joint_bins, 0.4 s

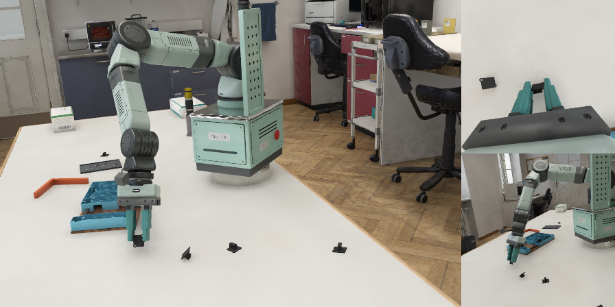R joints -57 72 45 96 83 -24 46, -21 558 803, -17 39 -91, 92 40 0, 25. Camera -783 1411 1347, 48 -83 -30, -87 -48 -6

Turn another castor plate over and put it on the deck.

116 135 141 99 202 62 60 42
